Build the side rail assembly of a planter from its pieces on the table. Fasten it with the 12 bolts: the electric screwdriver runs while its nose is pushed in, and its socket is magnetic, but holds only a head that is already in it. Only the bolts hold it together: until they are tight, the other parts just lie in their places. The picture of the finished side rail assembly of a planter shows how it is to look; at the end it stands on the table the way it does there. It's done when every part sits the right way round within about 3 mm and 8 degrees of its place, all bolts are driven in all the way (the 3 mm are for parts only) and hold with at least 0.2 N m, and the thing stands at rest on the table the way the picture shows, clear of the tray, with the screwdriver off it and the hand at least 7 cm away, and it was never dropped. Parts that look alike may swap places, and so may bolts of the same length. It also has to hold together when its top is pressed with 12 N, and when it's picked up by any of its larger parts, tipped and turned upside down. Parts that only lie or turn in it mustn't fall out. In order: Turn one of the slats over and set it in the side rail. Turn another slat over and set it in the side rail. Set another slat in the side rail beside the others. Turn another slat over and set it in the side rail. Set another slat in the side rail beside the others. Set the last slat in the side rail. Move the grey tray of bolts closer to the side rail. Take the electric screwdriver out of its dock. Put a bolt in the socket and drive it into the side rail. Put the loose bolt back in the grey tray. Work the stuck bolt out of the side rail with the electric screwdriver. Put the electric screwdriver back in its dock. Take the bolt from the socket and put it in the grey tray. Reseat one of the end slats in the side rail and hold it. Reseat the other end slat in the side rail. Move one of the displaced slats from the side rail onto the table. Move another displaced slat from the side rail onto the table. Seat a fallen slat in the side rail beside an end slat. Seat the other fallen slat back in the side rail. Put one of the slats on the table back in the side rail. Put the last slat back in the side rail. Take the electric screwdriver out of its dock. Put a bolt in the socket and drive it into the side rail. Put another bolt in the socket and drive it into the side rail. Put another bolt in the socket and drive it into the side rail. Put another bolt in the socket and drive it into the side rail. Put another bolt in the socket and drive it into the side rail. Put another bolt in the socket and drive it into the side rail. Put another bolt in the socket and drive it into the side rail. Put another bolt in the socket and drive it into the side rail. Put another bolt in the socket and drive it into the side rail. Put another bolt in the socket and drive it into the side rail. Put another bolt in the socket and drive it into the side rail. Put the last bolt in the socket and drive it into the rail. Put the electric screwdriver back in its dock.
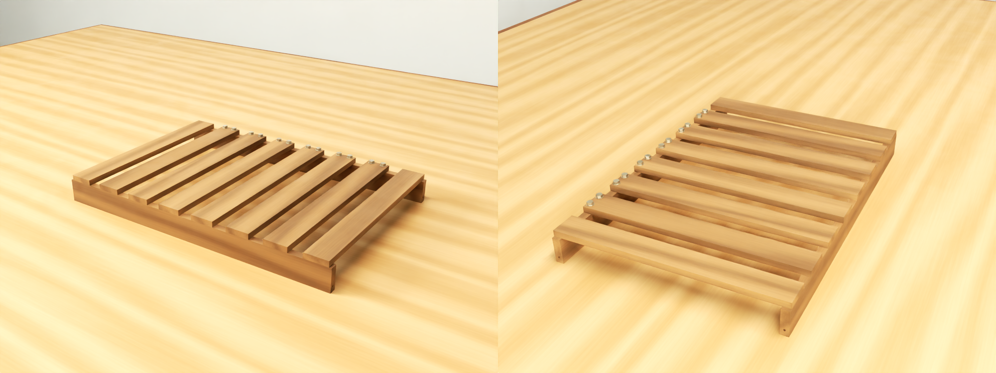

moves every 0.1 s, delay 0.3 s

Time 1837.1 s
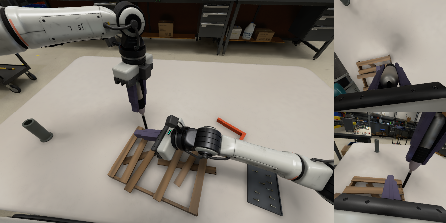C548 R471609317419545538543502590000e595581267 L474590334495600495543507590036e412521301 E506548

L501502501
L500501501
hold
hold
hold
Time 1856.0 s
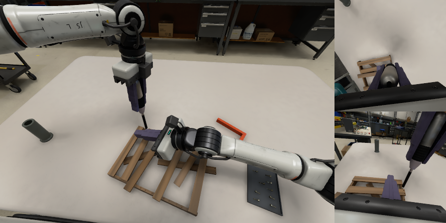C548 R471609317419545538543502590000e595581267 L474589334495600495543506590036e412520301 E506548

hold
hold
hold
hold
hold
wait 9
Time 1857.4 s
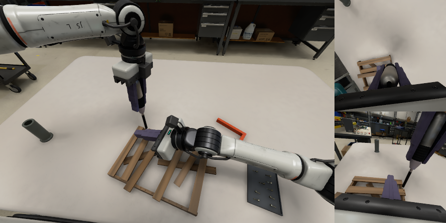C548 R471609317419545538543502590000e595581267 L474589334495600495543506590036e412520301 E506548

hold
hold
hold
hold
hold
hold
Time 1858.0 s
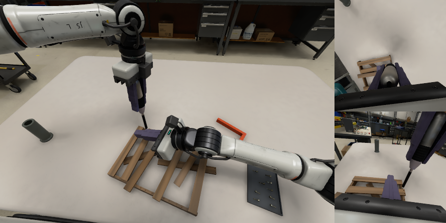C548 R471609317419545538543502590000e595581267 L474589334495600495543506590036e412520301 E506548

hold
hold
hold
hold
hold
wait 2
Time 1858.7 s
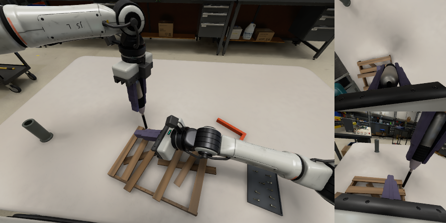C548 R471609317419545538543502590000e595581267 L474589334495600495543506590036e412520301 E506548

hold
hold
hold
hold
hold
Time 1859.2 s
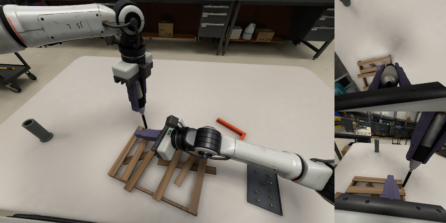C548 R471609317419545538543502590000e595581267 L474589334495600495543506590036e412520301 E506548

hold
hold
hold
hold
hold
hold
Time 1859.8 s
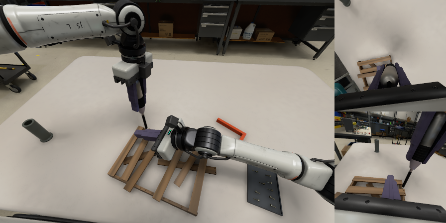C548 R471609317419545538543502590000e595581267 L474589334495600495543506590036e412520301 E506548

hold
hold
hold
hold
hold
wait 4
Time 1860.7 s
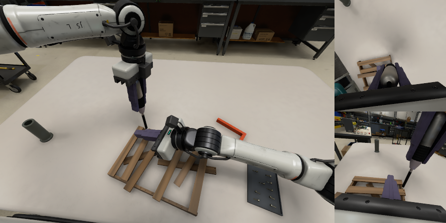C548 R471609317419545538543502590000e595581267 L474589334495600495543506590036e412520301 E506548

hold
hold
hold
hold
hold
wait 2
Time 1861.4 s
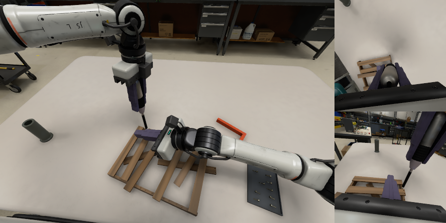C548 R471609317419545538543502590000e595581267 L474589334495600495543506590036e412520301 E506548

hold
hold
hold
hold
hold
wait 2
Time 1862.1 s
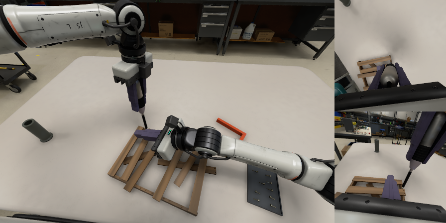C548 R471609317419545538543502590000e595581267 L474589334495600495543506590036e412520301 E506548

hold
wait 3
L500498500
L500497500
L500496499
L501496499
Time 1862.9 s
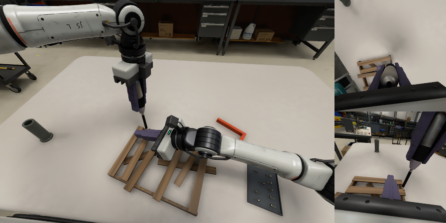C548 R471609317419545538543502590000e595581267 L474589334495600495543506590036e412520301 E506548

L500495500
L500495501
L500495500
L500495500
L500496500
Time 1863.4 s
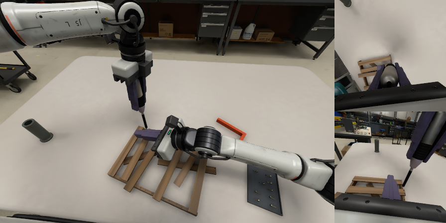C548 R471609317419545538543502590000e595581267 L474588334495600495543506590036e412520301 E506548

L500497500
hold
hold
hold
hold
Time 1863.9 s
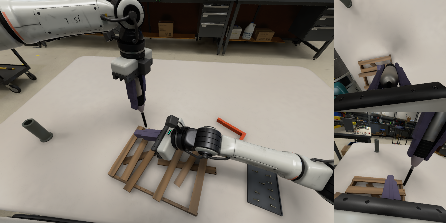C548 R471609317419545538543502590000e595581267 L474586334495600495543506590036e412519301 E506548

hold
hold
hold
hold
hold
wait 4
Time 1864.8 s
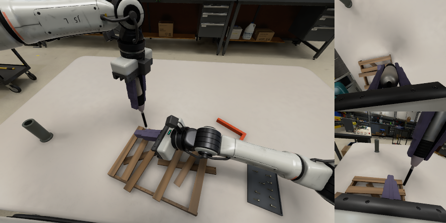C548 R471609317419545538543502590000e595581267 L474586334495600495543506590036e412519301 E506548

hold
hold
hold
hold
hold
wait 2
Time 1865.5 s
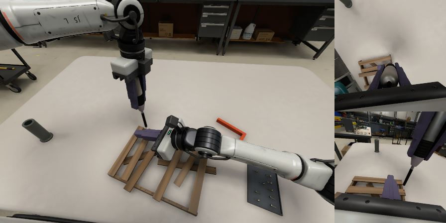C548 R471609317419545538543502590000e595581267 L474586334495600495543506590036e412519301 E506548

hold
hold
hold
hold
hold
hold
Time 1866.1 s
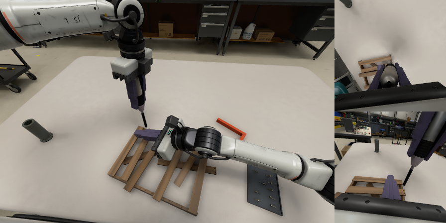C548 R471609317419545538543502590000e595581267 L474586334495600495543506590036e412519301 E506548

hold
hold
hold
hold
hold
hold
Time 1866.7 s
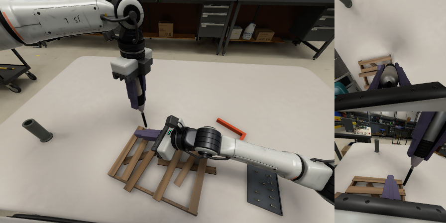C548 R471609317419545538543502590000e595581267 L474586334495600495543506590036e412519301 E506548

hold
hold
hold
hold
hold
hold
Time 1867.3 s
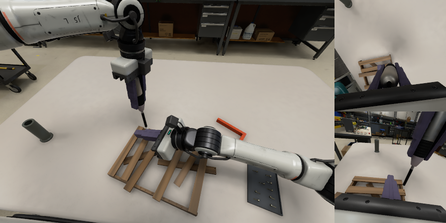C548 R471609317419545538543502590000e595581267 L474586334495600495543506590036e412519301 E506548

hold
hold
hold
hold
hold
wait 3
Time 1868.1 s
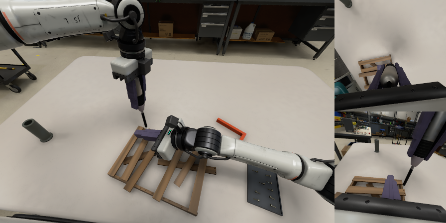C548 R471609317419545538543502590000e595581267 L474586334495600495543506590036e412519301 E506548

hold
hold
hold
hold
hold
hold
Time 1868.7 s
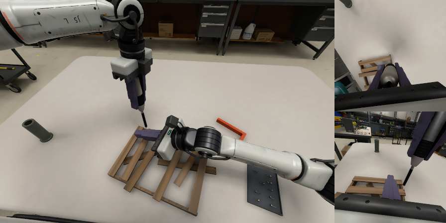C548 R471609317419545538543502590000e595581267 L474586334495600495543506590036e412519301 E506548

hold
hold
hold
hold
hold
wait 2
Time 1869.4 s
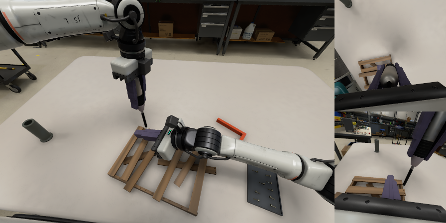C548 R471609317419545538543502590000e595581267 L474586334495600495543506590036e412519301 E506548

hold
hold
hold
hold
hold
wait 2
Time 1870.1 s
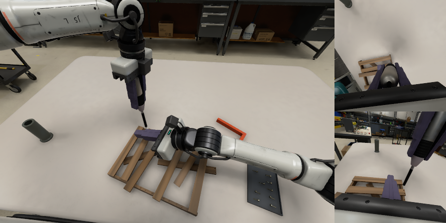C548 R471609317419545538543502590000e595581267 L474586334495600495543506590036e412519301 E506548

hold
hold
hold
hold
hold
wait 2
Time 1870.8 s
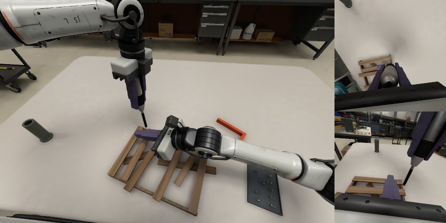C548 R471609317419545538543502590000e595581267 L474586334495600495543506590036e412519301 E506548

hold
hold
hold
hold
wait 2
L500497500
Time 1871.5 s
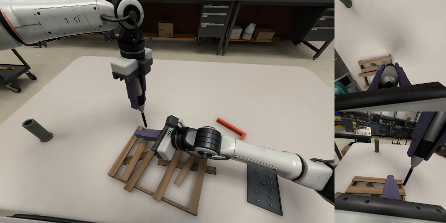C548 R471609317419545538543502590000e595581267 L474586334495600495543506590036e412519301 E506548

L500493500
L500486500
L500479499
L500474499
L500470500
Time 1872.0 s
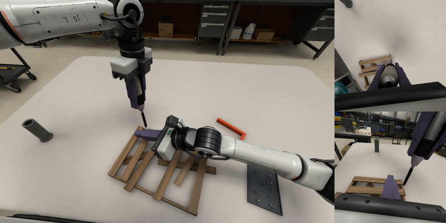C548 R471609317419545538543502590000e595581267 L474585334495600495543506590036e412518300 E506548

L500467500
L501466500
L502468499
L502472497e505482495
L502477493e503480493
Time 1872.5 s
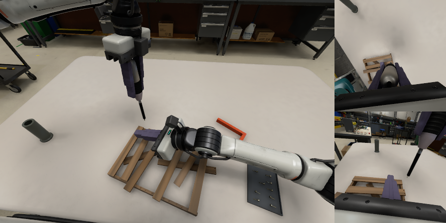C548 R471609317419545538543502590000e595581267 L474571334495600495543506590036e413512299 E506548

L504483489
L505490485e500489495
L506494482
L506495480
L507495480
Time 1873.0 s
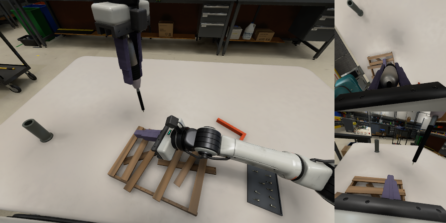C548 R471609317419545538543502590000e595581267 L475558331495600496543506590036e415504297 E506548

L507495480
L507495480
L506495481
L505496483
L504497486
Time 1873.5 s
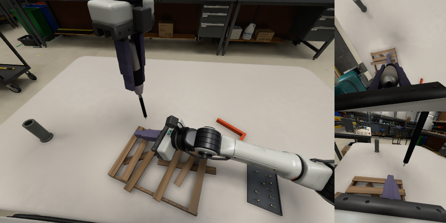C548 R471609317419545538543502590000e595581267 L479556320495600496543506590036e414501295 E506548

L503498491
L503498495
hold
hold
hold
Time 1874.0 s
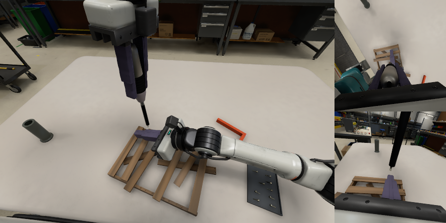C548 R471609317419545538543502590000e595581267 L481554312495600496543506590036e414499294 E506548

hold
hold
hold
hold
hold
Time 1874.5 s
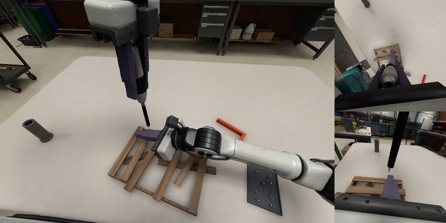C548 R471609317419545538543502590000e595581267 L482554312495600495543506590036e414499294 E506548

hold
hold
hold
hold
hold
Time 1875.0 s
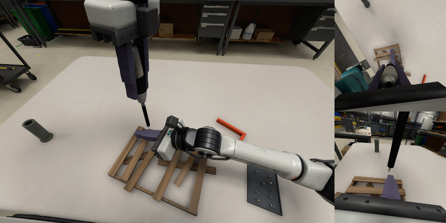C548 R471609317419545538543502590000e595581267 L482554312495600495543506590036e414499294 E506548

hold
hold
hold
hold
hold
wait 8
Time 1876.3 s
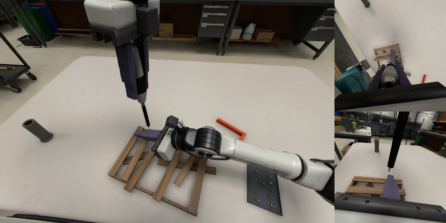C548 R471609317419545538543502590000e595581267 L482554312495600495543506590036e414499294 E506548

hold
hold
hold
hold
hold
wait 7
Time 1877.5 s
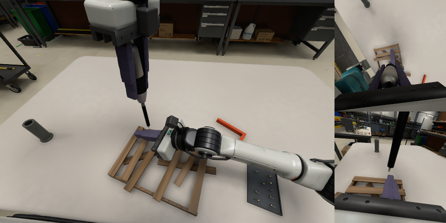C548 R471609317419545538543502590000e595581267 L482554312495600495543506590036e414499294 E506548

hold
hold
hold
hold
hold
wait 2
